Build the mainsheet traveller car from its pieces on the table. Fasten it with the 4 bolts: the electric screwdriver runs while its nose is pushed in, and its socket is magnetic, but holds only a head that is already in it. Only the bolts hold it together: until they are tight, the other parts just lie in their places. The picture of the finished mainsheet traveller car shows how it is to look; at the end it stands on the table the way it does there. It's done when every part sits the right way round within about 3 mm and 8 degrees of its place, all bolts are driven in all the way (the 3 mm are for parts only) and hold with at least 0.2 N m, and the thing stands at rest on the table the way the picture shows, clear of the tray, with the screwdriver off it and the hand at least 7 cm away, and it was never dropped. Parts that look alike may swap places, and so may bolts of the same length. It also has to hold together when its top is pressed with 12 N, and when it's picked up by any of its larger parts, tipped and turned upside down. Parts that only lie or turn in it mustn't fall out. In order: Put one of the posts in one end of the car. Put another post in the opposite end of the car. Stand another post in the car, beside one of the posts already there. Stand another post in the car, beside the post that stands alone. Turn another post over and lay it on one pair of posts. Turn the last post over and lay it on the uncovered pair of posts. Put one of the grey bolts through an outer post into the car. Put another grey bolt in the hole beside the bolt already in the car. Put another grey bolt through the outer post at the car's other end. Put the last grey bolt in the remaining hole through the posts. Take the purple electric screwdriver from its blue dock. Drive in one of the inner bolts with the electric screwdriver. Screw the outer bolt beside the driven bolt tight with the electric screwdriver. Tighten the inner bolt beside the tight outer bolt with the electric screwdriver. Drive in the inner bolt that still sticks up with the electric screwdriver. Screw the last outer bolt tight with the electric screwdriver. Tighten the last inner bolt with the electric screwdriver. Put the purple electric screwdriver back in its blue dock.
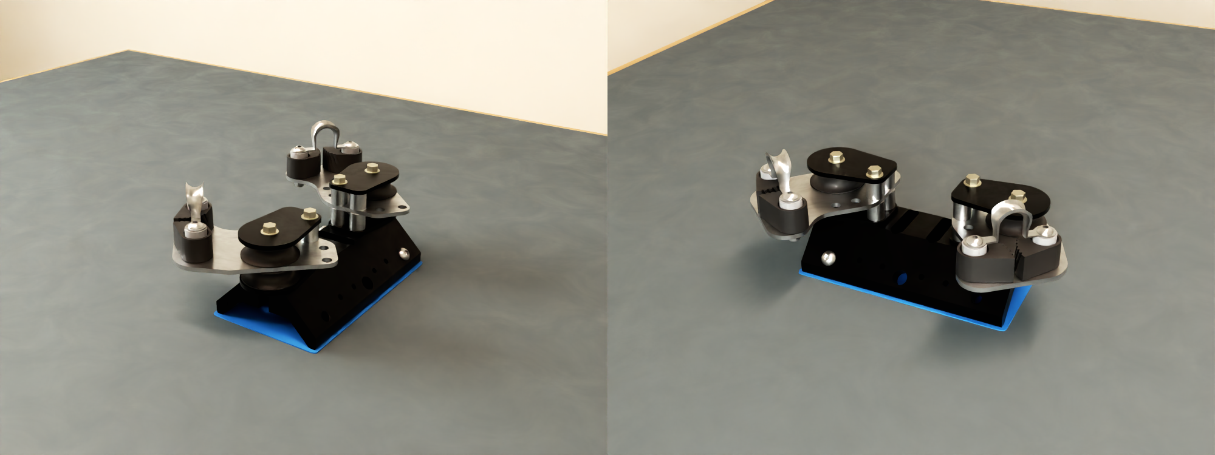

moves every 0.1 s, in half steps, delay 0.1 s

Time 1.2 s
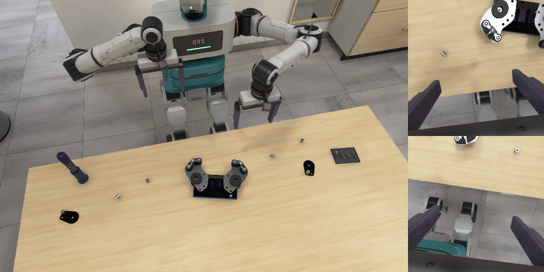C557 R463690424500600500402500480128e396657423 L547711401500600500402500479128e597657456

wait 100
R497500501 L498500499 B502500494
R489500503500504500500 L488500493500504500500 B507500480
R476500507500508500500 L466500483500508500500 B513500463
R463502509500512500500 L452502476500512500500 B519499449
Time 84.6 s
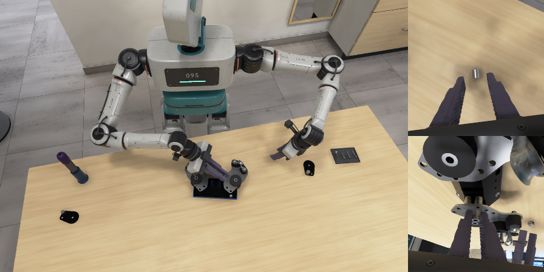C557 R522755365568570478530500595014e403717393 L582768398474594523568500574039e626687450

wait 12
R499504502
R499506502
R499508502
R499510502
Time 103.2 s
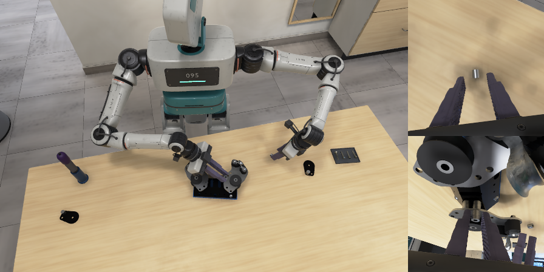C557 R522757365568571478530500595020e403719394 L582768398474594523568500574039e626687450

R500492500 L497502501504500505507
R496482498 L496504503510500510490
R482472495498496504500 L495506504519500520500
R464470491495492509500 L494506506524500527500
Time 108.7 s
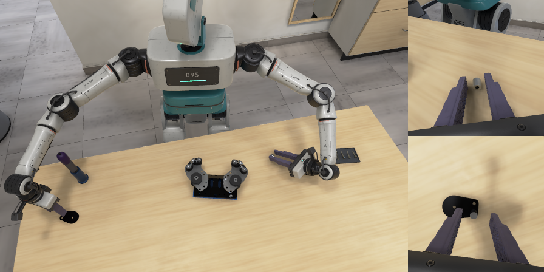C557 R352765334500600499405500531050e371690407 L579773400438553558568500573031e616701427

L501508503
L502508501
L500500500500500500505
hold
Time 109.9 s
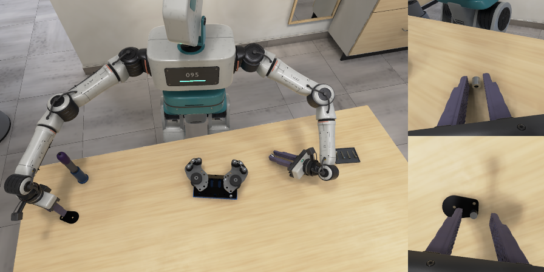C557 R352765334500600499405500531050e371690407 L579774401438553558568500573026e616701427

hold
hold
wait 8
L500496500
L500488500
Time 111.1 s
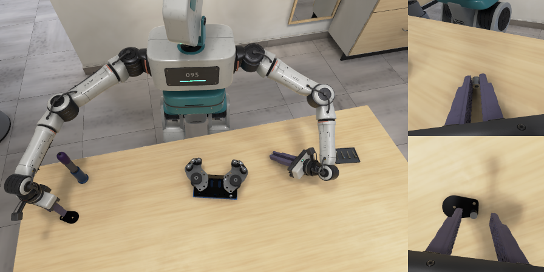C557 R352765334500600499405500531050e371690407 L579774401438553558568500573014e616701427

L497476501496502503500
L494462503490506506500
L486448504483512511500
L479440505472518517500
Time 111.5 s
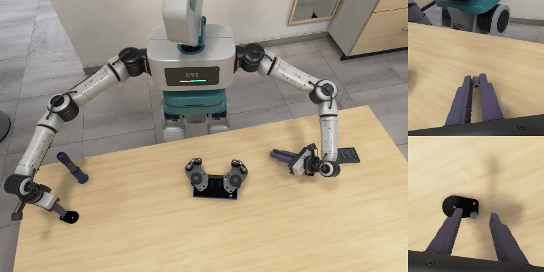C557 R352765334500600499405500531050e371690407 L578767401438554557571506571014e618699429

L472440505465522522500
L466440504461526524500
L461442501461528524500
L455444498461528524500
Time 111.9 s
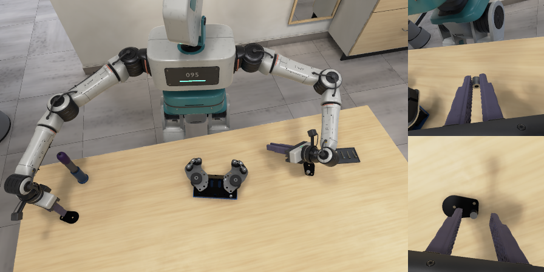C557 R352765334500600499405500531050e371690407 L571754402439560552579535550014e622693437

L450448495460528523500
L448454492460530523500
L444460490460532523500
L440464485461532522500
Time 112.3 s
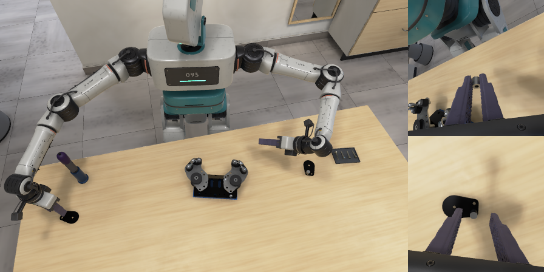C557 R352765334500600499405500531050e371690407 L560743401440565547578560517014e623690440

L438468484460532519500
L436476483460532519500
L435484478460532519500
L435492473461534517500e485500462
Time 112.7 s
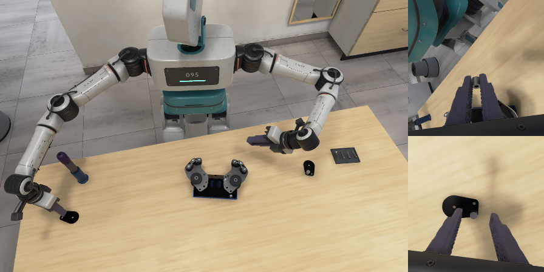C557 R352765334500600499405500531050e371690407 L546737397442570541568570477014e622690436

L434496471461534517500
L433500468460536515500
L434504466460536515500
L435508464461536513500
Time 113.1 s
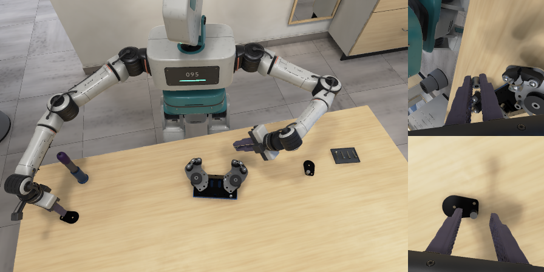C557 R352765334500600499405500531050e371690407 L531736390444575535548564439014e617691426

L439514462461536513500
L442518461461538513500
L444520457462538511500
L444522453463538509500e459508454
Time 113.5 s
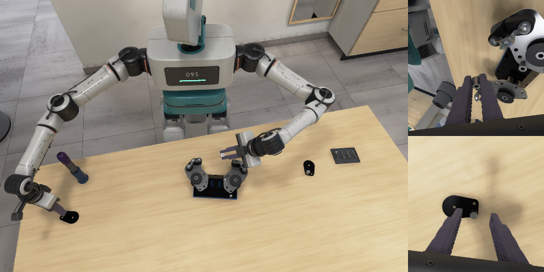C557 R352765334500600499405500531050e371690407 L518740381446579528520545413014e610694415

L450526450461538508500
L456528446461538508500
L465530447464538508500
L472530448468536505500
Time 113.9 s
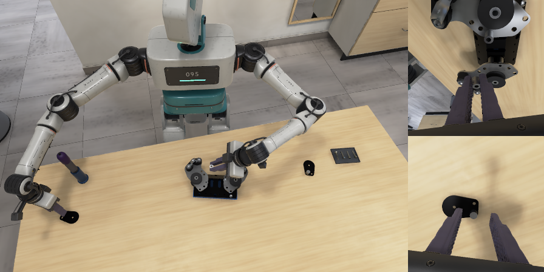C557 R352765334500600499405500531050e371690407 L507746370448583521489518402014e600697405

L479532459473528503500
L489534471481518501500
L495530484490510501500
L499520493
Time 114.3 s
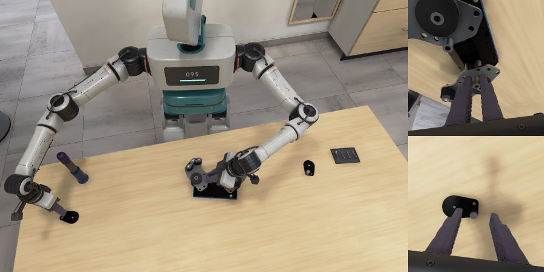C557 R352765334500600499405500531050e371690407 L503753362450585517470501404014e593700401

L500512500
hold
hold
hold
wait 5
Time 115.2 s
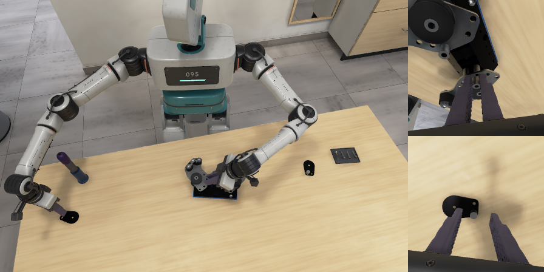C557 R352765334500600499405500531050e371690407 L503755362450585516470500405014e593701401

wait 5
L498502499
hold
L498504499
L496506498
L497510496
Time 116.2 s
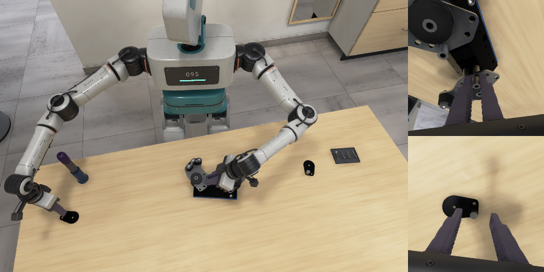C557 R352765334500600499405500531050e371690407 L503756361450585516470501405014e593702401

L499510497
L501508498
L500508500
L500508500
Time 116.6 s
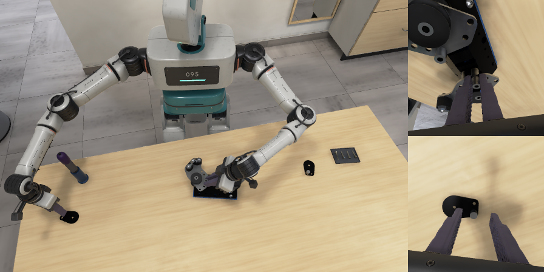C557 R352765334500600499405500531050e371690407 L502758361449585516470501405014e592702401

L500500500
hold
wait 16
L501500503
hold
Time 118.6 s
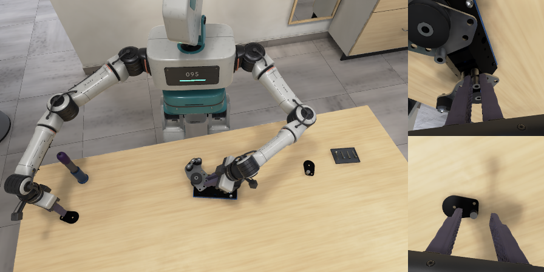C557 R352765334500600499405500531050e371690407 L502758361450585516470501405014e592703401

L500500500
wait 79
R500502500500500500484 L500500500500500500515
R502506501 L500500500500500500506
R505512503500500500482
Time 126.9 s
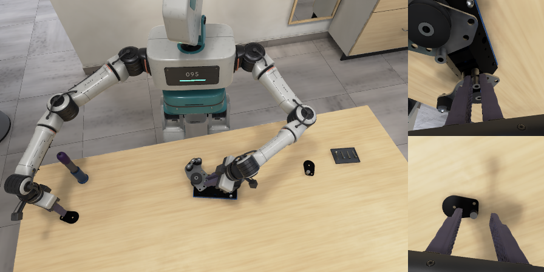C557 R352765334500600499405500531050e371690407 L502758361450585516470500405014e592703401

R504518505
R504524505
R506526506
R504522505
